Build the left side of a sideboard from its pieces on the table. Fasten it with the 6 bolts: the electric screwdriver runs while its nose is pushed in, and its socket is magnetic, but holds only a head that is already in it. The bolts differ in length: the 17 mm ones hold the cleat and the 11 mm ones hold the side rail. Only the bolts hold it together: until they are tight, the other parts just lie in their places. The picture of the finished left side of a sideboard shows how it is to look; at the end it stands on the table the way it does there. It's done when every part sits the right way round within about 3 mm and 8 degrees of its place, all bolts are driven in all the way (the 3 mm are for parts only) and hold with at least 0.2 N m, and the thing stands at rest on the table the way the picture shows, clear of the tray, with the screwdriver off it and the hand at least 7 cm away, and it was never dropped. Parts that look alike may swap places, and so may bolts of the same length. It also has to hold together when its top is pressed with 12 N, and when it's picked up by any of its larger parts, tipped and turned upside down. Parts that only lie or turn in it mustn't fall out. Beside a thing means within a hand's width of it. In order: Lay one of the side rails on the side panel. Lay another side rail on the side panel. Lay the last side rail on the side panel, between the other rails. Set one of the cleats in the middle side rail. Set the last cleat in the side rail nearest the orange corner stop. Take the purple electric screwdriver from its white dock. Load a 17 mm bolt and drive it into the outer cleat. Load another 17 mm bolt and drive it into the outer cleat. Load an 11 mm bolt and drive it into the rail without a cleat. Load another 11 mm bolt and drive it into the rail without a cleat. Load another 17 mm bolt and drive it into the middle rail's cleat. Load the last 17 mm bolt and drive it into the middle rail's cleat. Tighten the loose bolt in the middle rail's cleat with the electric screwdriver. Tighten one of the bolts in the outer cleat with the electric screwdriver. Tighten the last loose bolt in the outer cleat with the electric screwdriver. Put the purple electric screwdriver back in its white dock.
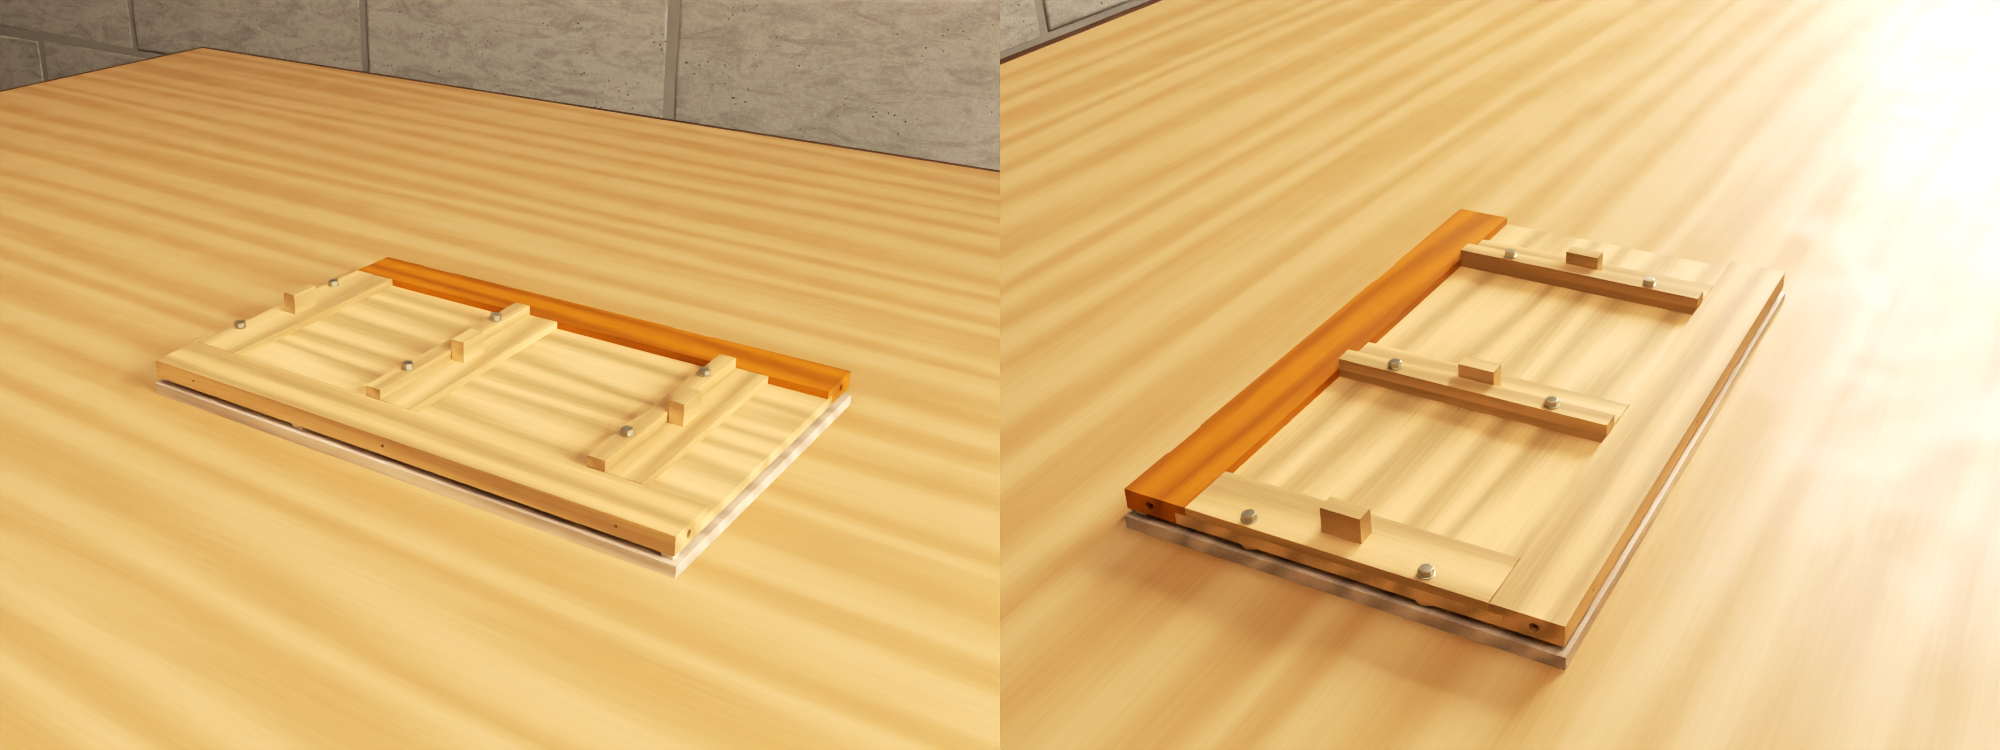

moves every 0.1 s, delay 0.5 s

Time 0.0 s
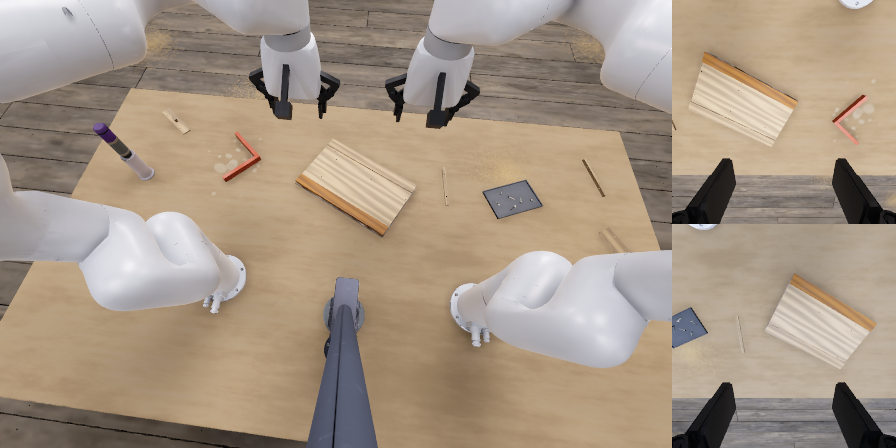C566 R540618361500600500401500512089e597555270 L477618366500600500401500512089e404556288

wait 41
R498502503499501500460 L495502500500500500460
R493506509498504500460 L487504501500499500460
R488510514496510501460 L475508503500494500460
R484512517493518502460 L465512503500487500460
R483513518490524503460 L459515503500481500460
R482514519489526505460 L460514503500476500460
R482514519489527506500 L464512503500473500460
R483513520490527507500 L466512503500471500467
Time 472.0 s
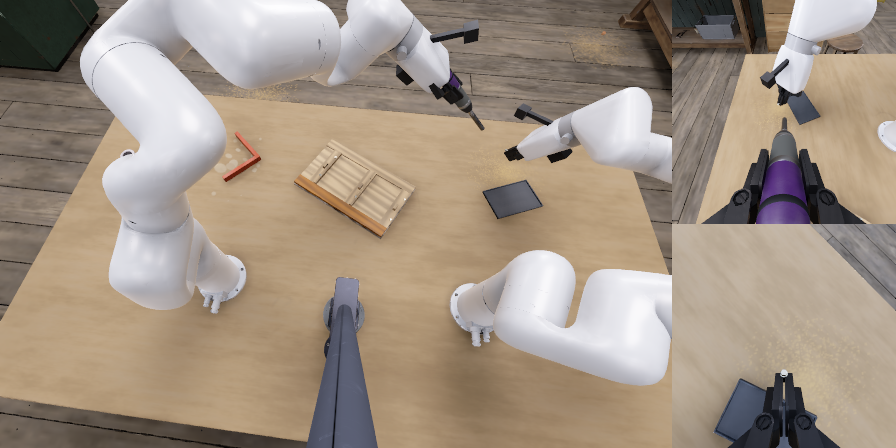C566 R618668379466590529564500577002e641582260 L562619383577563491488500401029e452561307

R486490498503484513500
R481486498503490517500
R476482497503495521500
R473479498502498522500
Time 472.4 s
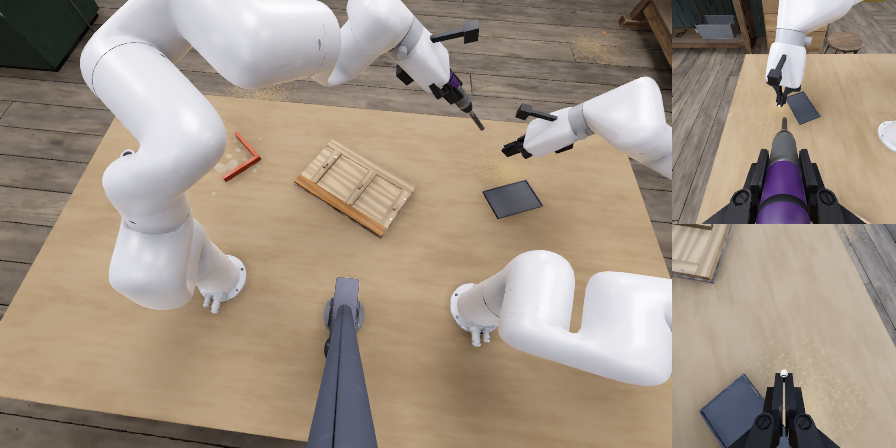C566 R615666379450585517532500595002e649594264 L562619383577563491488500401029e452561307

R477482499502500517500
R483486500501500509500
R489490500
R493493501
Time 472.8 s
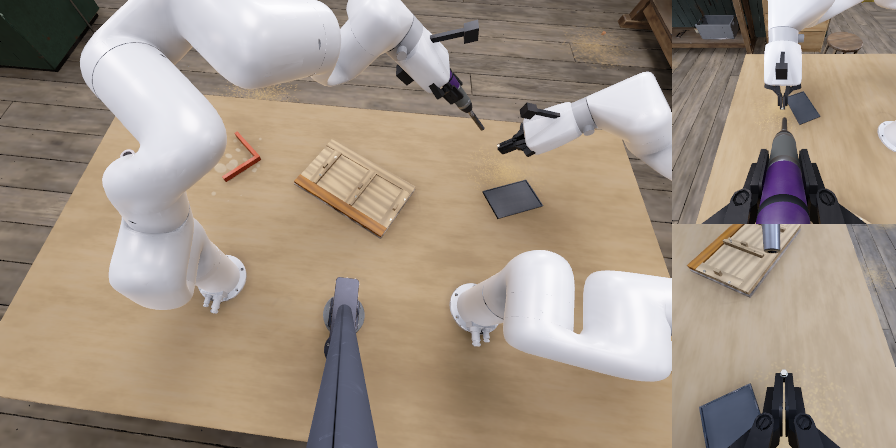C566 R609661378432572509512499599002e654605266 L562619383577563491488500401029e452561307

R497497501
hold
hold
hold
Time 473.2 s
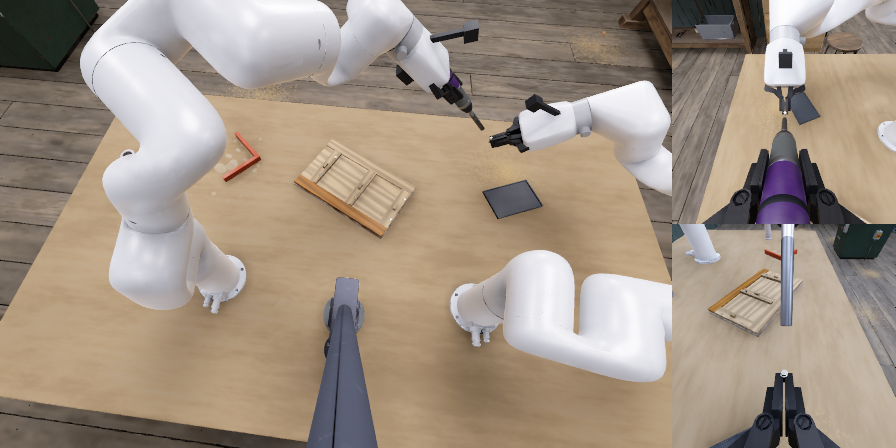C566 R600654378418557509511500599002e656610265 L562619383577563491488500401029e452561307

hold
hold
hold
hold
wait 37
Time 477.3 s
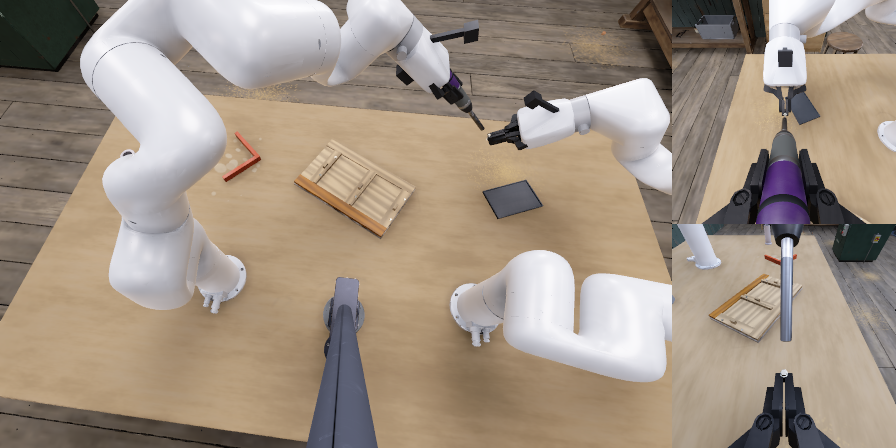C566 R599653378418557509511500599002e656610265 L562619383577563491488500401029e452561307

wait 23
L503501499
L507505499
L509508498
L509508498
L507505500
L506504499
L504503499
L503502499
L502502499
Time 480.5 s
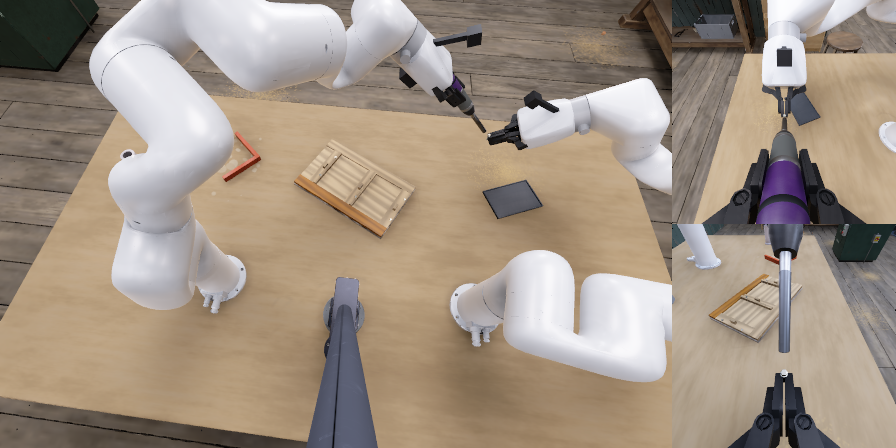C566 R599653378418557509511500599002e656610265 L565622382577563491488500401029e454563307

R500499500 L502502499
hold
L501502499
L502501499
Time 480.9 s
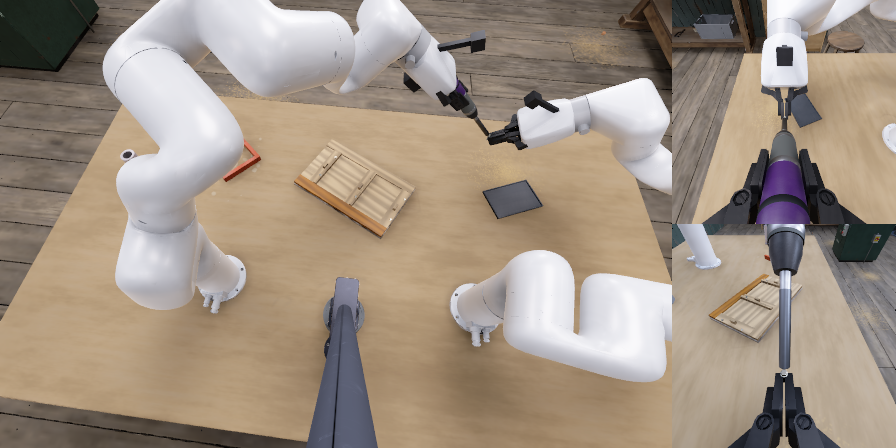C566 R599653378418557509511500599002e656610265 L567624382577563491488500401029e456564307

L502500499
R499498500500500497500 L503499498
R500498500499500491500
R500497500498500486500e494479503
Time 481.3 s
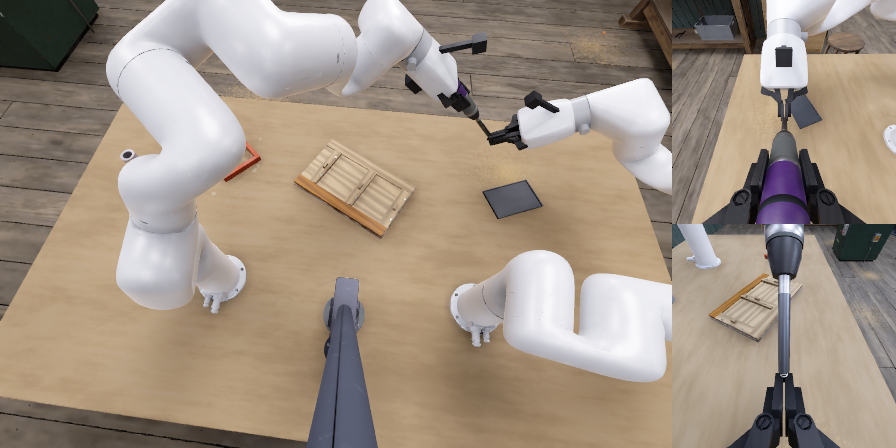C566 R599653378419557509511500599002e655610265 L568624382578562491488500401029e456564307

R499497500498500485500 L502499499
R499497499498500485500
R499496500499500486500
R499496500498500486500
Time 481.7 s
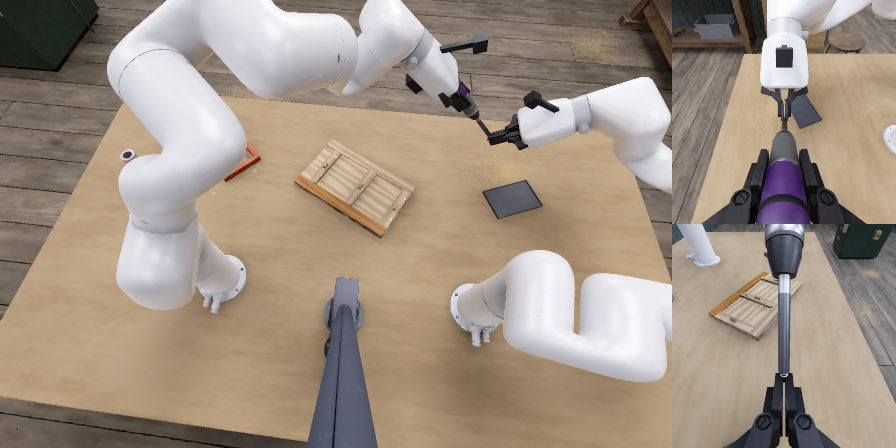C566 R599653378422562509512500599002e655607265 L568624382577563491488500401029e456564307

R499496500498499485500 L502500498
R499496500498499485500
R499496500498500485500
R498497500498500486500
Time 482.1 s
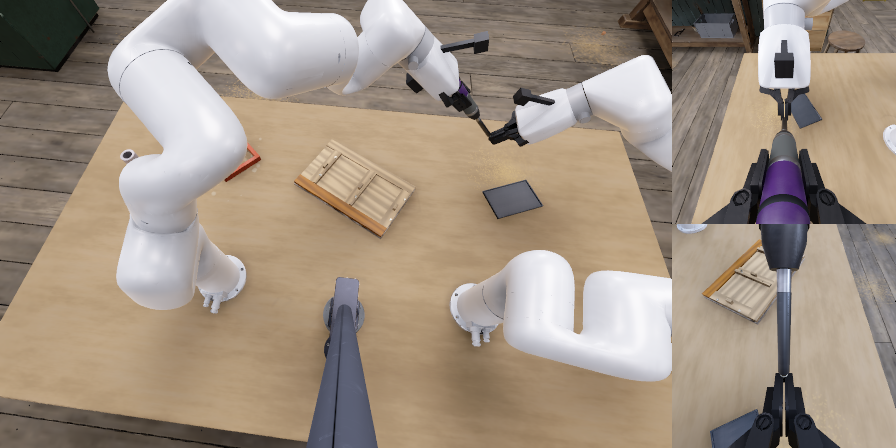C566 R600652378439579508512500599002e651597267 L568624382577563491488500401029e456564307

R498496500499499485500
R498497499499500489500
R498498500500500495500
R499499500500500499500
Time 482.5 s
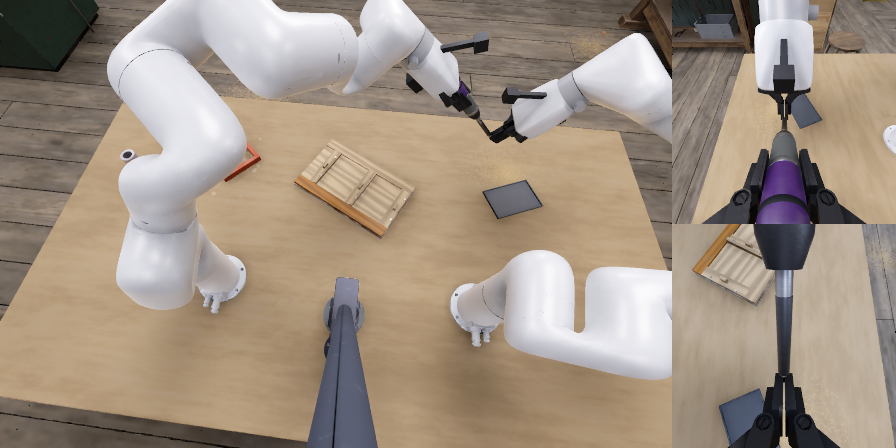C566 R600651378457590505512501599002e646587269 L568624382577563491488500401029e456564307

hold
hold
hold
R498499501
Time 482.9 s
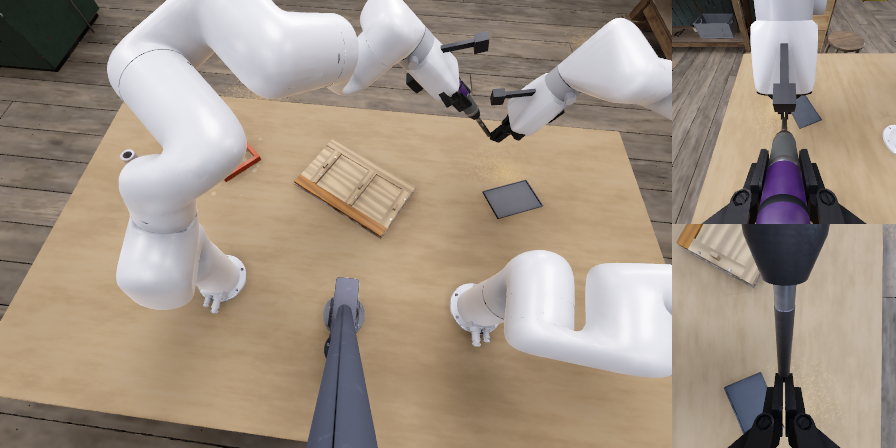C566 R600650378469595504512500599002e641580271 L568624382577563491488500401029e456564307

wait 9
L502501498
L503502498
L503503498
R498498500 L504503498
L504503497
L504503497
L504504497
